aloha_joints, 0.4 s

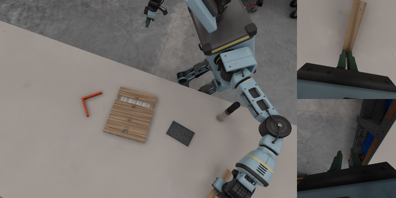R joints 143 65 -101 133 -91 85 79, 433 -271 928, 24 -1 -97, 18 98 4, 28. L joints 105 107 -88 69 99 -78 -1, 227 792 824, 0 0 -100, -61 79 0, 7. Torso joints 335. Base. Camera 610 707 1811, -10 -42 -90, -99 15 5
[1.834, 1.870, -1.539, 1.208, 1.735, -1.365, -0.023, 0.06, 2.500, 1.128, -1.765, 2.314, -1.589, 1.483, 1.372, 0.25, 0.335, 0.000, 0.000, 0.000]

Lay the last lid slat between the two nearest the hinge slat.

[1.829, 1.884, -1.525, 1.292, 1.720, -1.362, -0.081, 0.00, 2.500, 1.128, -1.765, 2.314, -1.589, 1.483, 1.371, 0.25, 0.335, 0.000, 0.000, 0.000]
